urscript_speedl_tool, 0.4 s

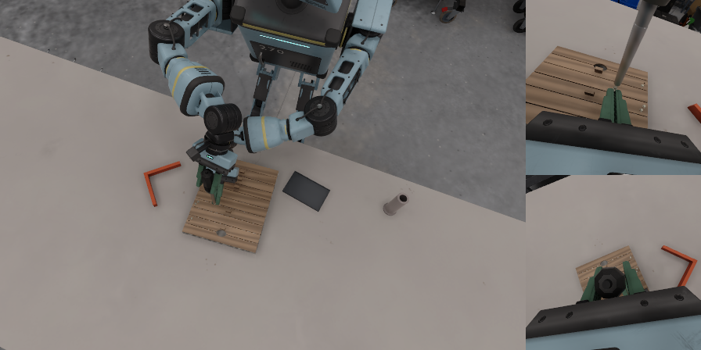R -119 811 351, -25 84 -49, -89 0 45, 34. L -111 992 375, -15 56 -81, -98 1 19, 2. Base. Camera 1811, 4 90 43, 100 -5 0

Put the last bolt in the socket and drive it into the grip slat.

speedl(in_tool([0.000, 0.000, 0.000, 0.00, 0.00, 0.00]), a=5) # right
rq_move(255) # right
speedl(in_tool([0.014, 0.003, -0.005, 0.00, 0.00, 0.00]), a=5) # left
rq_move(255) # left
set_base([0.000, 0.000, 0.000])
